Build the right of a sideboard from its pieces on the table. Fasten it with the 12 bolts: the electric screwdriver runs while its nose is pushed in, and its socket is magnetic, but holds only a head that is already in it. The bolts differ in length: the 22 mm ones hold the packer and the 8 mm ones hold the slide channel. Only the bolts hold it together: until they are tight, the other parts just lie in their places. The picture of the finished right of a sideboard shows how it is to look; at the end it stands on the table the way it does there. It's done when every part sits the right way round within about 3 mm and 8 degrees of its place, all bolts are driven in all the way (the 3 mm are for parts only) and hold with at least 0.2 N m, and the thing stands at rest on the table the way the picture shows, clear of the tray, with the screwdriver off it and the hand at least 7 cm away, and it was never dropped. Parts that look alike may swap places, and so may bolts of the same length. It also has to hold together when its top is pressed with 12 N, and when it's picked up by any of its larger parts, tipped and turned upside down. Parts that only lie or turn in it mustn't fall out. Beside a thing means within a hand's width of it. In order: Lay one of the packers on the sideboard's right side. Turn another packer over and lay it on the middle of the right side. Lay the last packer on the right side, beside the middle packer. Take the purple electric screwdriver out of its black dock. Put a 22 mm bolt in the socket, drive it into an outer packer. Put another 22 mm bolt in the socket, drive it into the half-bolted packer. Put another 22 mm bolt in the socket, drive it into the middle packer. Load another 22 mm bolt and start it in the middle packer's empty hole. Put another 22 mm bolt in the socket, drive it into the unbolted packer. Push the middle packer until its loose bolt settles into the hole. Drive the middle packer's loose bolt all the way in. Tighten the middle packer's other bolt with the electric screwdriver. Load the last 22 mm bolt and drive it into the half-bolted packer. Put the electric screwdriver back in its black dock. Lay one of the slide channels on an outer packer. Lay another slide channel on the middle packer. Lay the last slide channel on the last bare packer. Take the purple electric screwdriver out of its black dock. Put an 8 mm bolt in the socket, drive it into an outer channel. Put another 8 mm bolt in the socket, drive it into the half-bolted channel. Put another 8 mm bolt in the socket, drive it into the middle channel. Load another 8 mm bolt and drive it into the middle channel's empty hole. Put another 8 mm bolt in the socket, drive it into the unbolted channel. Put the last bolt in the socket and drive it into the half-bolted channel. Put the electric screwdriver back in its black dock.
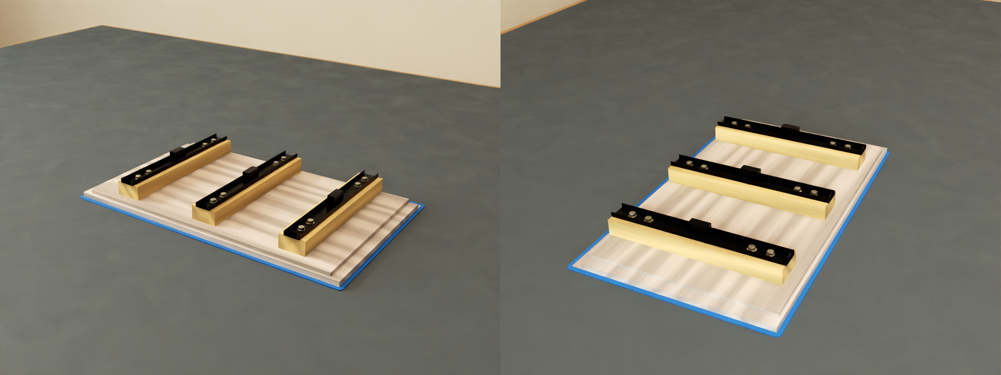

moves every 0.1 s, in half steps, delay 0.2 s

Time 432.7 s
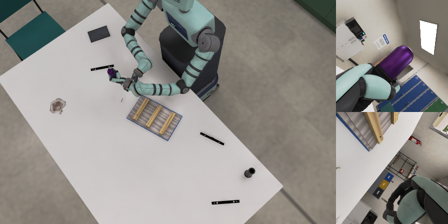C570 R405937453405529487514501401000t514534591i516545592m506536559e411927548 L395886458461472588591507542000t531448587i516472565m505473562e499931450

hold
Lm500490482
hold
Li501490477
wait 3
Rt501502499
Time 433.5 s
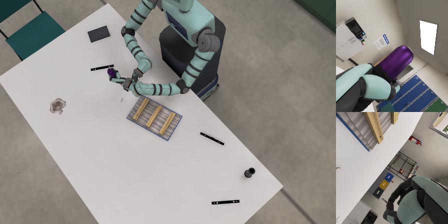C570 R405937453405529487514501401000t514534591i516544592m506536559e411927548 L395886458461472588591507542000t531448587i516472565m504473562e499931450

hold
hold
hold
hold
hold
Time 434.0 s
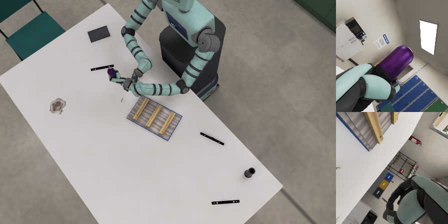C570 R405937453405529487514501401000t515534591i516544592m506536559e411927548 L395886458461472588591507542000t531448587i516472565m504473562e499931450

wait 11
Lm501490483
hold
hold
hold
Rt500502498
hold
hold
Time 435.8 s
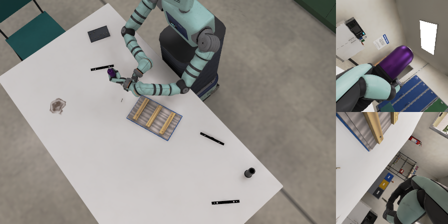C570 R405937453405529487514501401000t515534591i516544592m506536559e411927548 L395886458461472588591507542000t531448587i516472565m505473562e499931450

Rt500502499
hold
hold
hold
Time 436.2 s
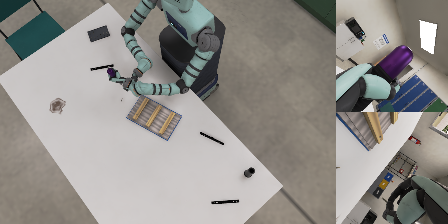C570 R405937453405529487514501401000t515534591i516544592m506536559e411927548 L395886458461472588591507542000t531448587i516472565m505473562e499931450

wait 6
Lm500490482
hold
hold
hold
hold
L498502508494492497500
L491510517487482493500e514498488
L490514519487480493500i502490476
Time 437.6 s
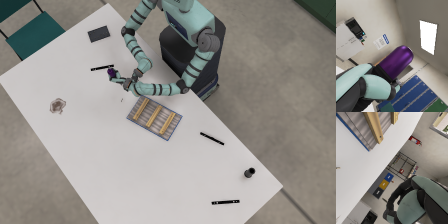C570 R405937453405529487514501401000t515534591i516544592m506536559e411927548 L395886459459474587590506544000t531448587i516472565m504473562e500932450

L494516517488484495500
L496514514492490498500
L499512507
L502508503m501490482
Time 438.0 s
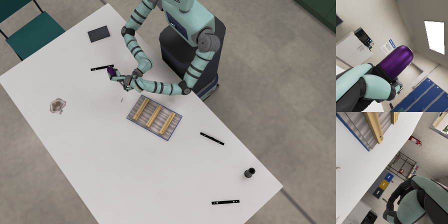C570 R405937453405529487514501401000t515534591i516544592m506536559e411927548 L392891461448482583584507554000t531448587i517472564m504473562e502932449

L504502502499500498500
hold
L502494503
Li501490477
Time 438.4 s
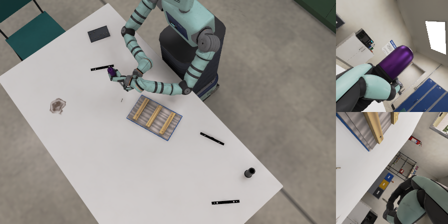C570 R405937453405529487514501401000t515534591i516544592m506536559e411927548 L393893462447482583584507554000t531448587i517472564m505473562e503933449

hold
hold
hold
hold
hold
Li500490477
hold
hold
hold
hold
hold
Lt497489494
hold
hold
hold
hold
Li501490477
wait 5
Lt498488492
hold
hold
L504498502
L505502502t498489493
hold
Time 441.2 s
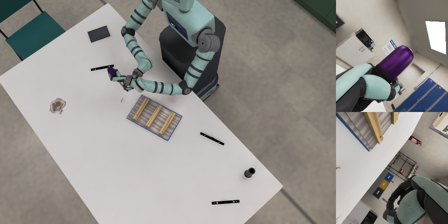C570 R405937453405529487514501401000t515534591i516544592m506536559e411927548 L393893462447482583584507554000t530448587i516472564m505473562e503933449

hold
L501496502
hold
hold
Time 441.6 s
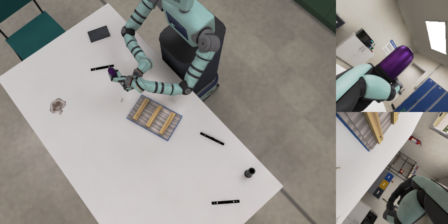C570 R405937453405529487514501401000t515534591i516544592m506536559e411927548 L393894461447482583584507554000t530448587i516472564m505473562e503934449

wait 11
Li502490477
hold
hold
Lt498489493
Li501490477
hold
L503496505t498489493
L502500508
L502502508
hold
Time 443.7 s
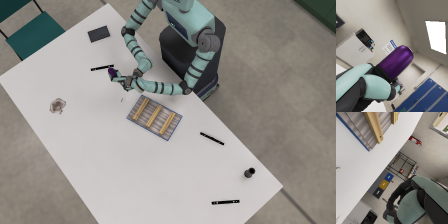C570 R405937453405529487514501401000t515534591i516544592m506536559e411927548 L393894462447482583584507554000t531448587i517472564m505473562e504934450

L502498503i500490477
L503498501
hold
L501494502
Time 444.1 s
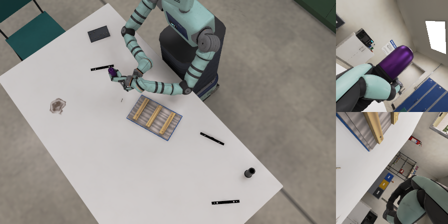C570 R405937453405529487514501401000t515533591i516544592m506536559e411927548 L393895462448482583584507554000t531448587i516472564m505473562e504934450

L499490503
L499486503
L499480503
L499474503
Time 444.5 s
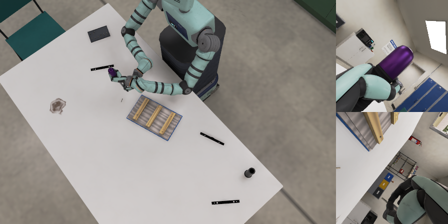C570 R405937453405529487514501401000t515534591i516545592m506536559e411927548 L393894462447482583584507554000t531448587i516472564m505473562e503934450

L499472503
L499474503
L499476503
L499480503
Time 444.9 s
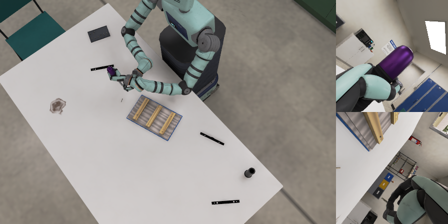C570 R405937453405529487514501401000t515534591i516545592m506536559e411927548 L392890462448482583584507554000t531448587i516472564m505473562e502932448

L501486502
hold
hold
hold
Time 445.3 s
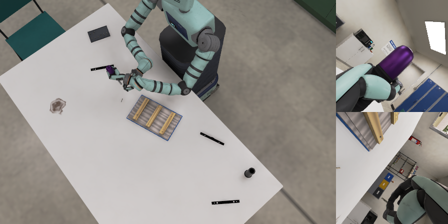C570 R405937453405529487514501401000t515534591i516545592m506536559e411927548 L392887461447482583584507554000t531448587i516472564m505473562e501930447

hold
hold
Li501490477
hold
Lt497489494
Lm500490482
hold
hold
hold
hold
hold
hold
hold
Lm501490482
hold
Lt498488492
hold
hold
hold
hold
hold
hold
hold
Lt498489493
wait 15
Lm501490482
hold
hold
hold
hold
hold
hold
hold
hold
hold
hold
hold
hold
hold
Lt497489493
hold
hold
hold
hold
hold
hold
hold
hold
L501496502
L504504486509502500500
L505514472520502498500
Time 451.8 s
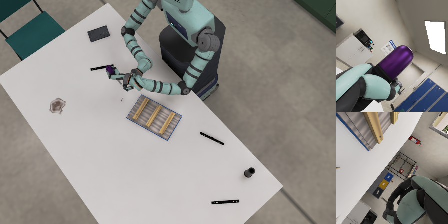C570 R405937453405529487514501401000t515534591i516545592m506536559e411927548 L392887461447482583584507554000t530448587i516472564m505473562e501930447

L505520481515502498500t498489494
L507518496
L505508504500500500500
Lt498489493
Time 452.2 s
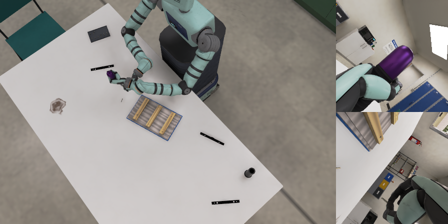C570 R405937453405529487514501401000t515534591i516545592m506536559e411927548 L393891457449474582585501553000t530449588i516472564m505473562e503933449

hold
hold
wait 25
L502498503
L504502502
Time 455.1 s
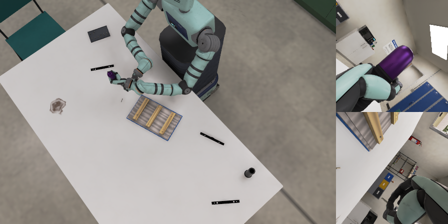C570 R405937453405529487514501401000t515534591i516545592m506536559e411927548 L393892457449473582584501554000t531448588i516472564m505473562e503933450

L504504502
L502502503
hold
hold
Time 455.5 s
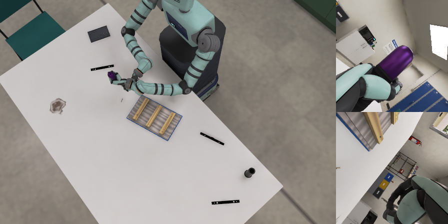C570 R405937453405529487514501401000t515534591i516545592m506536559e411927548 L393893457449473582584501553000t531448588i516472564m505473562e503934450

hold
hold
hold
hold
hold
Lm500490481
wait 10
Lm501490482
hold
hold
hold
L505498504
L506500506
L503500505
hold
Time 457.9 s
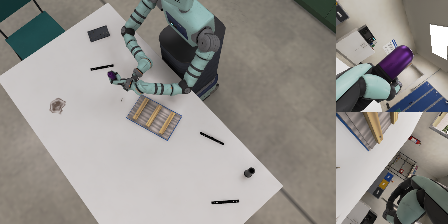C570 R405937453405529487514501401000t515534591i516545592m506536559e411927548 L393894457449473582584501554000t531448588i516472564m505473562e503935451

L502498503
hold
L501494502
L501490502
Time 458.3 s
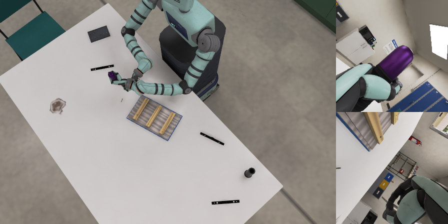C570 R405937453405529487514501401000t515533591i516544592m506536559e411927548 L393894458449474582585501553000t531448587i516472564m505473562e503935451

L501484502
L500480500
L500476500
L500472500
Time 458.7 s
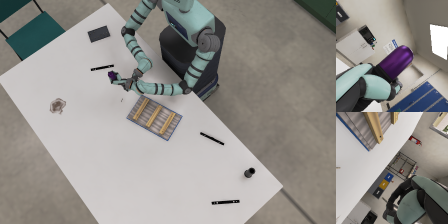C570 R405937453405529487514501401000t515533591i516544592m506536559e411927548 L393893457449474582584501554000t531448587i516472564m505473562e503934450

L501474502
L499478503
L499480503
L501486502
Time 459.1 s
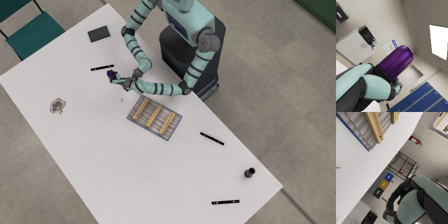C570 R405937453405529487514501401000t515533591i516544592m506536559e411927548 L393889457449473582584501554000t531448588i516472564m505473562e502932448

hold
hold
hold
hold
hold
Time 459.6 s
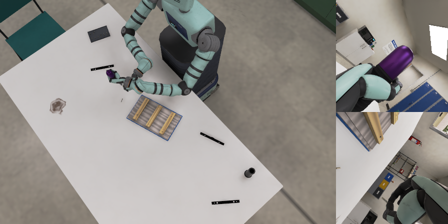C570 R405937453405529487514501401000t515533591i516544592m506536559e411927548 L392887456449473582584501554000t531448587i516472564m505473562e502930447

hold
hold
hold
hold
hold
hold
hold
hold
hold
hold
hold
Lm501490482
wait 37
Lt499489493
hold
hold
hold
hold
hold
L496506505498498497500
L491520508498496492500
L495522507498498492500t497489493m500490482
L501516506
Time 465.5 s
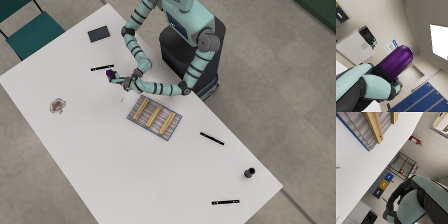C570 R405937453405529487514501401000t515533591i516544592m506536559e411927548 L392889457447475581584500554000t531448587i516472564m505473562e502930447

L503506505
L502498503
hold
hold
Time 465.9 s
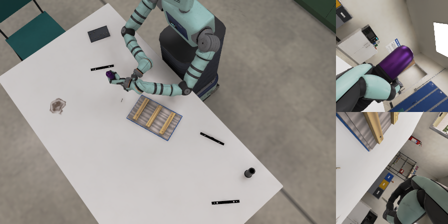C570 R405937453405529487514501401000t515533591i516544592m506536559e411927548 L391893457446476581584498555000t531448587i516472564m504473562e503932448

hold
hold
hold
hold
hold
hold
Lm501490482
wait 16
L502496503t497489494
L504502502
L504506502
hold
L502498503
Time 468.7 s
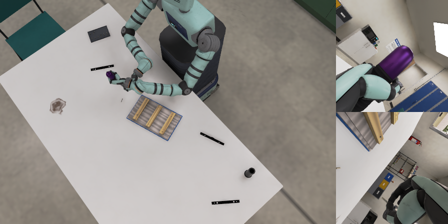C570 R405937453405529487514501401000t515533591i516544592m506536559e411927548 L391894457446476581584498555000t530449588i516472564m505473562e503932448

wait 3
Li500489477
hold
hold
Lt498488492
hold
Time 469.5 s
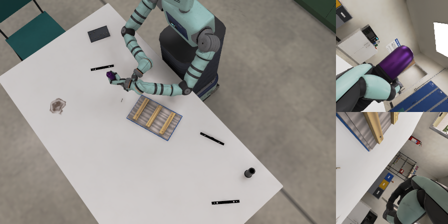C570 R405937453405529487514501401000t515533591i516544592m506536559e411927548 L391894457446476581584498555000t530449588i516472564m505473562e503932448

hold
hold
Li501490477
hold
Lt498489493
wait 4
Li501490477
hold
hold
L502498503
L502500503
L502500503
L502500503
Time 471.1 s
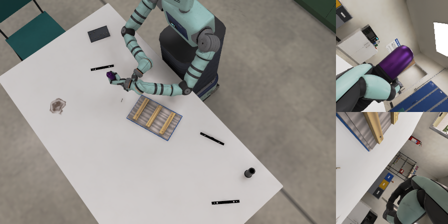C570 R405937453405529487514501401000t515533591i516544592m506536559e411927548 L391895457446476581584498555000t530448587i516472564m505473562e503933449

hold
hold
L502494503
L502492503
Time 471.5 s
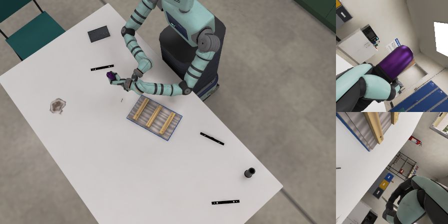C570 R405937453405529487514501401000t515533591i516544592m506536559e411927548 L391895457446476581584498555000t530448587i516472564m505473562e503933449

L501486502
L501480502
L498478501i502490477
L498474501
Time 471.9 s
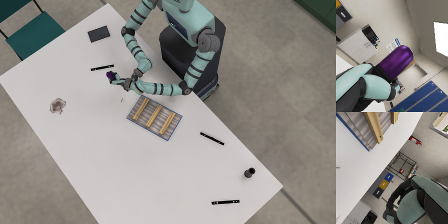C570 R405937453405529487514501401000t515533591i516544592m506536559e411927548 L391893457446476581584498555000t530448587i516472564m505473562e503932448

L498474501
L498476501
L498478501t498489493
L498484501i501489477
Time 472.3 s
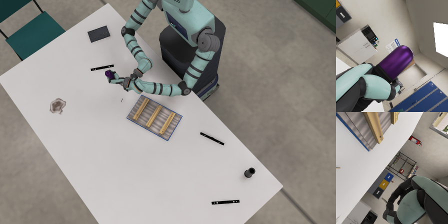C570 R405937453405529487514501401000t515533591i516544592m506536559e411927548 L390889457446476581584498555000t531448587i517472564m505473562e501929446

L501490502
hold
L502494503
hold
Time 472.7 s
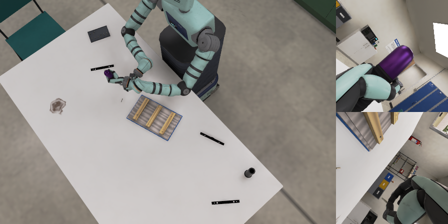C570 R405937453405529487514501401000t515533591i516544592m506536559e411927548 L390887456446476581584498555000t531448587i516472564m505473562e501928446

hold
hold
Li500489477
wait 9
Li501489477
hold
hold
hold
hold
hold
hold
hold
hold
Lt497489494
hold
hold
hold
Li502490477
hold
Lm500490482
hold
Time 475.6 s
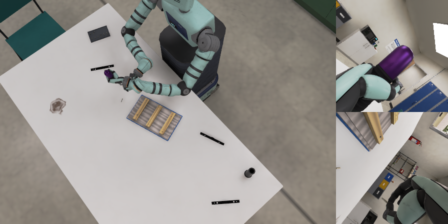C570 R405937453405529487514501401000t515533591i516544592m506536559e411927548 L390887456446476581584498555000t530449588i516472564m505473562e501928446

hold
Lt498488492
Li501489477
Rt501502499
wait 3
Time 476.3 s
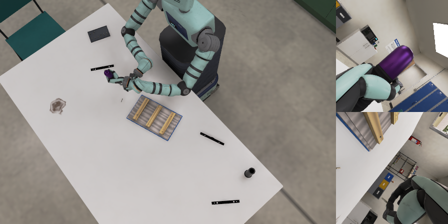C570 R405937453405529487514501401000t515533591i516544592m506536559e411927548 L390887456446476581584498555000t531448587i516472564m504473562e501928446

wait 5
Lm501490482
Lt497489493
Li500489477
hold
hold
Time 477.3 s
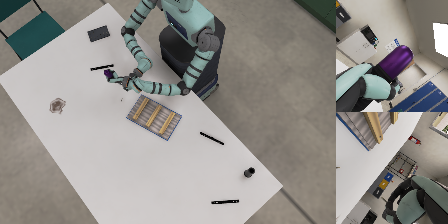C570 R405937453405529487514501401000t515533591i516544592m506536559e411927548 L390887456446476581584498555000t531448587i516472564m505473562e501928446

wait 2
Rt500502499
hold
Li501489477
hold
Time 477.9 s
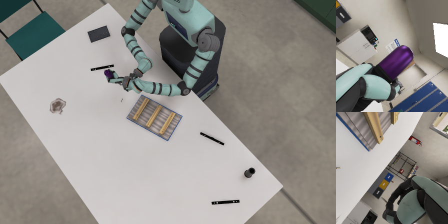C570 R405937453405529487514501401000t515533591i516544592m506536559e411927548 L390887456446476581584498555000t530448587i516472564m505473562e501928446

hold
hold
hold
hold
hold
Li502490477
hold
hold
Lt498489493
hold
hold
hold
hold
Li501489477
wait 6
Li500489477
Ri500499500
hold
hold
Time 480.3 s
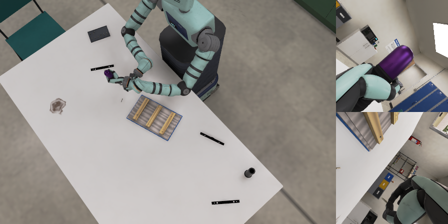C570 R405937453405529487514501401000t515533591i516544592m506536559e411927548 L390887456446476581584498555000t531448587i516472564m505473562e501928446

Rt500503498i500498499
hold
hold
Rt500502499 Li501489477
